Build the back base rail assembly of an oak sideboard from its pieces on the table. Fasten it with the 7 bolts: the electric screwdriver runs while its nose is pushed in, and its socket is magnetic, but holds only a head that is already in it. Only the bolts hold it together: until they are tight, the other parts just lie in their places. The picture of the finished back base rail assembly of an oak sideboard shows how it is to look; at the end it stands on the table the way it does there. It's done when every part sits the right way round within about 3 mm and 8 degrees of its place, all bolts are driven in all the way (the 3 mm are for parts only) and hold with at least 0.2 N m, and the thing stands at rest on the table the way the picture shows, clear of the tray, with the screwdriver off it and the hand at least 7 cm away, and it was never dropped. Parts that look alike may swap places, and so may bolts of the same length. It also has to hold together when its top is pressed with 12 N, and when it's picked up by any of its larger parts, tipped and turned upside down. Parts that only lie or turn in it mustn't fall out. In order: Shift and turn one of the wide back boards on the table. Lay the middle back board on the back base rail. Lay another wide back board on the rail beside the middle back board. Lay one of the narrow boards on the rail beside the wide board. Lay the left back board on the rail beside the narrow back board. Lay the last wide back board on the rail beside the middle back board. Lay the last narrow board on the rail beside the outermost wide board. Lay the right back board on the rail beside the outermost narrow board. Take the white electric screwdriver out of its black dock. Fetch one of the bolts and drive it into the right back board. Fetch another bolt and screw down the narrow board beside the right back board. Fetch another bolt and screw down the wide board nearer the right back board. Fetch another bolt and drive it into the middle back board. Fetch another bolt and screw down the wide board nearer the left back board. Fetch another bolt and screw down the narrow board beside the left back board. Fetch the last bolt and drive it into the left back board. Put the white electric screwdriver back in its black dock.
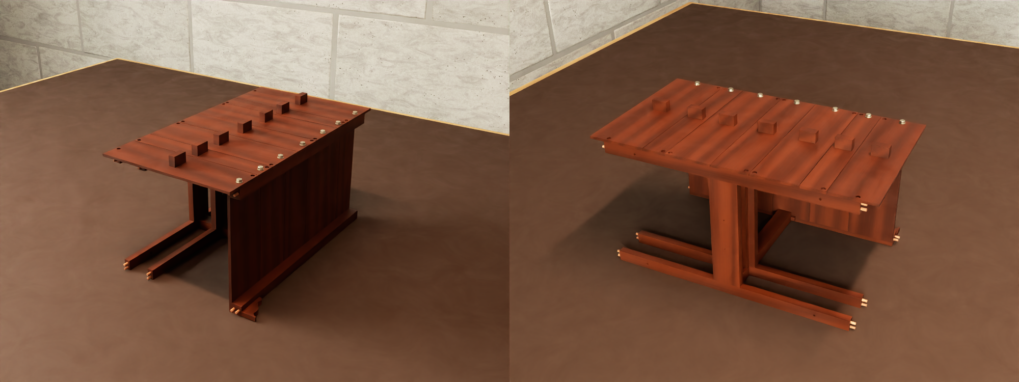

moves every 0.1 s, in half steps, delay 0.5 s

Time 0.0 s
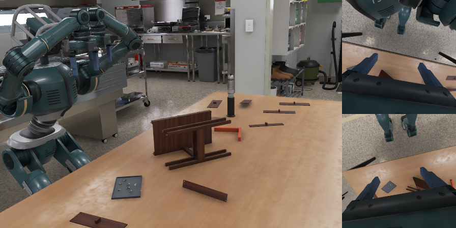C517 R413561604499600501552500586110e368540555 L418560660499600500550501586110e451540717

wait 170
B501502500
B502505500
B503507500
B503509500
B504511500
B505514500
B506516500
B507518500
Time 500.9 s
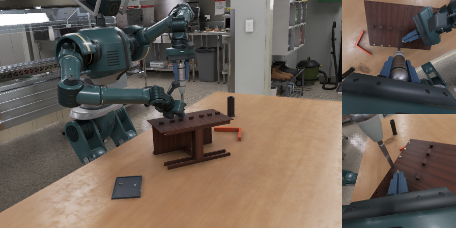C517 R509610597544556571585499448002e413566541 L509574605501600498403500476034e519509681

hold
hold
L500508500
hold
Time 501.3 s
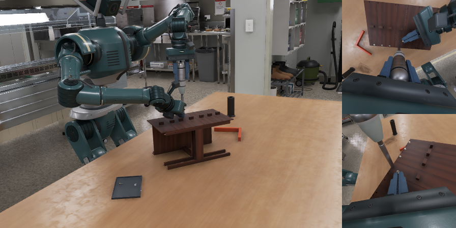C517 R509610597544556571585499448002e413566541 L509574605501600498403500476034e519510681

hold
hold
hold
hold
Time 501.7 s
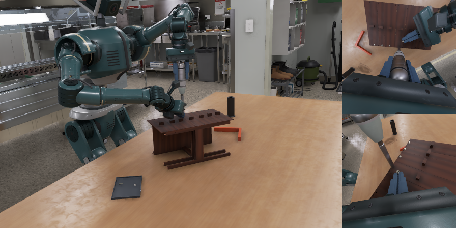C517 R509610597544556571585499448002e413566541 L509574605501600498403500476034e519510681

hold
hold
hold
hold
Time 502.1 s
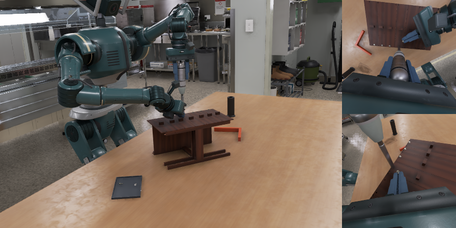C517 R509610597544556571585499448002e413566541 L509574605501600498403500475034e519510681

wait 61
L501506502
L499504503
L499500503
L500498500
L500496500
L500492500
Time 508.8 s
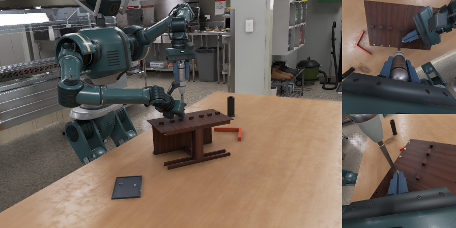C517 R509610597544556571585499448002e413566541 L509574605501600498403500476034e519510681

L500484500
L501478497
R500498500 L501476497
R500490500 L502472499
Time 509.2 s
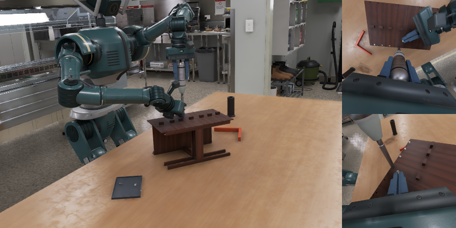C517 R509610597544556571585499448002e413566541 L509573605501600498403500476034e519509681

R500474500 L501454502498500501500
R498464501 L503436505493500504500
R498468501 L511436509484500508500
R499478498500498500500 L525450517476500514500
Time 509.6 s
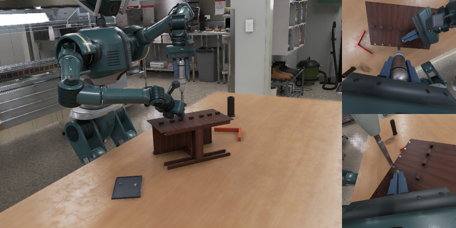C517 R509610597544556571585499448002e413566541 L509571605501600499403500476034e518508681

R501490497 L535480527468500521500
R502496499 L538510535462500525500
L530524531467500522500
L517524515480500513500
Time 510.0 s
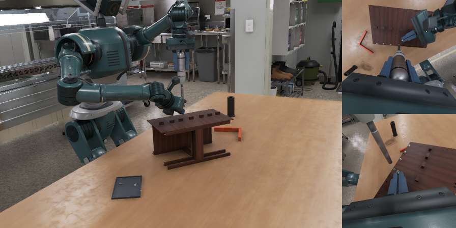C517 R509605596544556570585499448002e413564540 L510561605499600497403498476034e517506683

L504518499492500506500
L498514494
L498508497
hold
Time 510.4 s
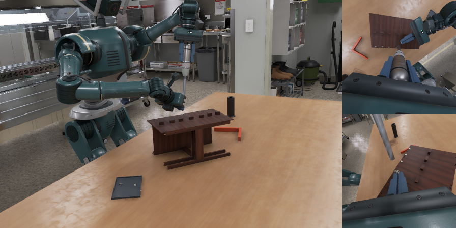C517 R509602596543556571586500448002e413563540 L515555609488597478404483478034e525510701

hold
L500498500
hold
hold
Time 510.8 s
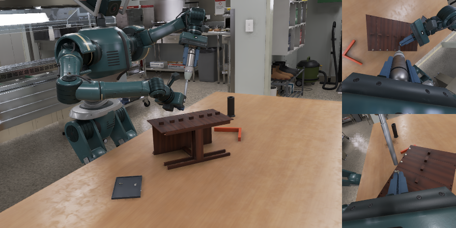C517 R509602596543556571586499448002e413563540 L518561612480592465406472481034e529516707

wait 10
L497498495
L493500490
L493502490
L494504492
L497504495
R500498500 L498504497
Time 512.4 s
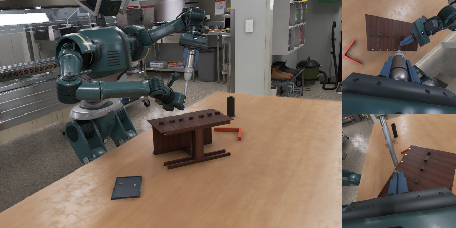C517 R509602596543556571586499448002e413563540 L518561612480592465406472481034e529516707

L499504498
L499502498498506497500
L499502498490540485500e501504497
L499502498482574473500
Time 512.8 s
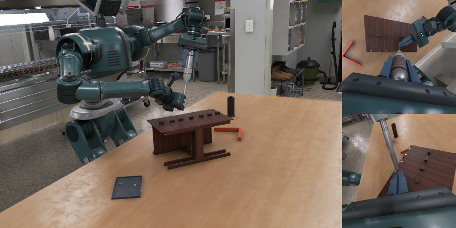C517 R509602596543556571586499448002e413563540 L517562610480592465406472481034e528516705

L497502499481590467500
L498502501480592466500
L498502501478596467500
L498502501478594467500e506518498
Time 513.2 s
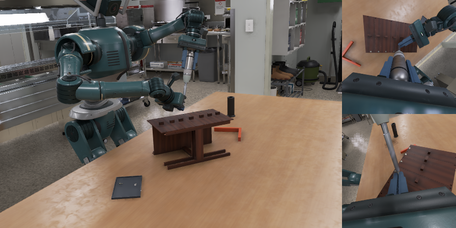C517 R509602596543556571586500448002e413563540 L517563609480592465405473483034e529517705

R500498500 L497504499480594466500
L497504499481588467500
L499504498488556479500
L500502500496520493500
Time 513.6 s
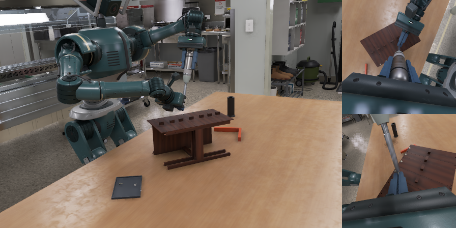C517 R509602596543556571586499448001e413563540 L516563610480592465410498544034e530520704

hold
hold
hold
hold
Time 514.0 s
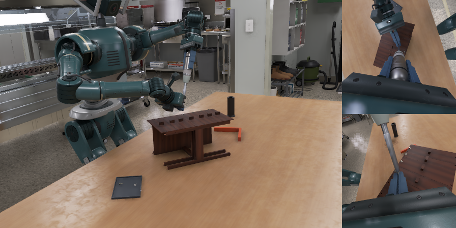C517 R509602596543556571586500448002e413563540 L516564611480591465461525589034e531525704

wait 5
L497500499504492502500
L497500499511458517500
L499502498519422528500e494482499
L499502498521406536500
L499500498520406534500
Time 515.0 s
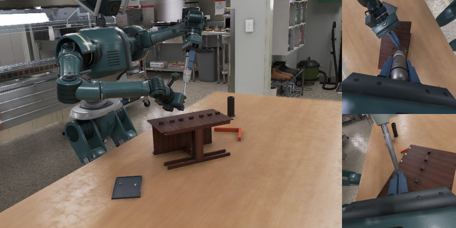C517 R509602596543556571586499448002e413563540 L516564611479591465470528591034e531525704

L499500498520406534500e493476500
L501502497521406536500
L501502497522408533500
L501502497520414530500
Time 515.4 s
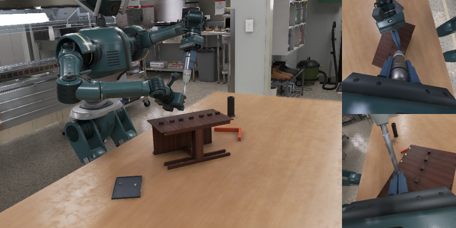C517 R509602596543556571586500448001e413563540 L516563611480591465441517579034e531523704

L502500499512448518500
hold
hold
hold
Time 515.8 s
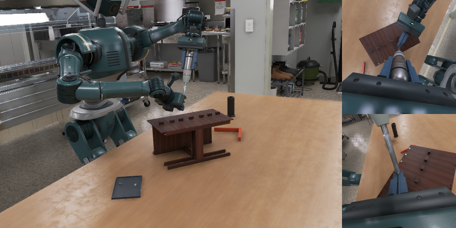C517 R509602596543556571586499448001e413563540 L516563609480591465403487522034e529519704

hold
hold
hold
L500500500499498498500
